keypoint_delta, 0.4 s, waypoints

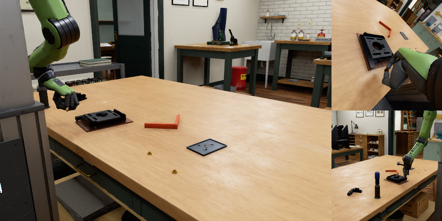R -401 325 1074, -1 100 0, 97 0 -23, 2, tips 18 35 106, 18 60 108, 7 44 68, -10 41 60. Base. Camera 389, 0 29 96, 100 1 0

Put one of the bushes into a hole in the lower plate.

R614495545511501497502500515t501502499i500499500m500500501r500500501 B500500500
